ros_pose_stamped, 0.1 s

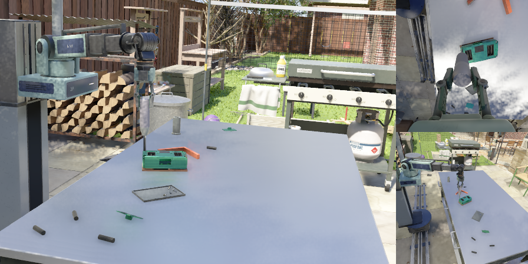R 584 -335 244, 3 -1 -100, 99 15 3, 37. Base. Camera 1145 -2028 555, -20 95 -23, 98 21 5
pose: {position: {x: 0.5836, y: -0.3355, z: 0.2441}, orientation: {x: 0.652, y: 0.758, z: 0.004, w: 0.015}}
gripper: {position: 0.0370}
base: {forward: 0.0000, left: 0.0000, turn_left: 0.000}

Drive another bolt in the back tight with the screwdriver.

pose: {position: {x: 0.5834, y: -0.3354, z: 0.2414}, orientation: {x: 0.652, y: 0.758, z: 0.004, w: 0.011}}
gripper: {position: 0.0014}
base: {forward: 0.0000, left: 0.0002, turn_left: 0.000}
